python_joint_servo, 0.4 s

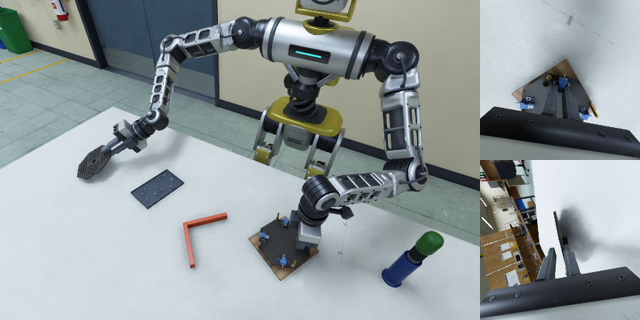R joints 18 73 -52 98 -7 -58 19, 461 -542 66, 65 -60 -47, -34 32 -88, 17. L joints 37 27 -45 94 -136 103 149, 446 161 36, 1 0 -100, 96 29 1, 11. Torso joints 410. Base. Camera 842 157 658, -66 -32 -68, -47 88 4
right.servo_j([0.315, 1.278, -0.916, 1.713, -0.118, -1.016, 0.327])
right.gripper.move(0.017)
left.servo_j([0.650, 0.464, -0.784, 1.634, -2.373, 1.790, 2.607])
left.gripper.move(0.011)
torso.move(0.410)
base.move(0.000, 0.000, 0.000)

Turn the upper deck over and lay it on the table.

right.servo_j([0.316, 1.285, -0.914, 1.720, -0.112, -1.018, 0.324])
right.gripper.move(0.000)
left.servo_j([0.649, 0.464, -0.785, 1.632, -2.375, 1.787, 2.606])
left.gripper.move(0.025)
